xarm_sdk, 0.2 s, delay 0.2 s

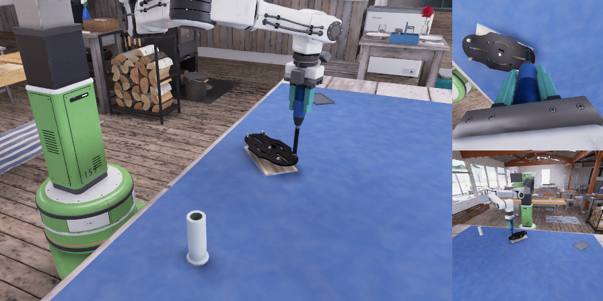R 809 49 206, -1 0 -100, 97 -25 -1, 34. Base. Camera 1021 -912 557, -37 81 -46, 91 42 0
arm.set_servo_cartesian([808.9, 49.0, 205.5, -179.5, -0.1, 75.8])
arm.set_gripper_position(310)
base.move(0.0, 0.0, 0.0)

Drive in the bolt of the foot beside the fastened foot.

arm.set_servo_cartesian([809.0, 49.0, 201.2, -179.6, -0.1, 75.8])
arm.set_gripper_position(0)
